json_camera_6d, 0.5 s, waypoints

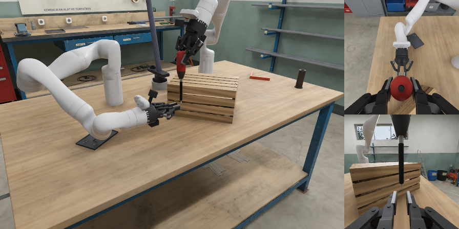R 6 -31 1034, 82 -25 52, 57 37 -73, 19. L 38 -224 964, -45 89 8, -57 -35 74, 37. Camera 534, 0 -90 -44
{"right": {"position": [0.006, -0.031, 1.034], "rotation": [0.014, -0.896, -0.445, 0.575, 0.371, -0.730], "gripper": 0.019}, "left": {"position": [0.038, -0.224, 0.964], "rotation": [-0.688, -0.281, -0.669, -0.573, -0.355, 0.738], "gripper": 0.037}}

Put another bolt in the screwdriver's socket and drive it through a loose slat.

{"right": {"position": [-0.052, -0.033, 1.016], "rotation": [0.460, -0.647, -0.609, 0.388, 0.763, -0.518], "gripper": 0.019}, "left": {"position": [0.113, -0.287, 0.981], "rotation": [-0.671, -0.323, -0.667, -0.565, -0.359, 0.743], "gripper": 0.027}}
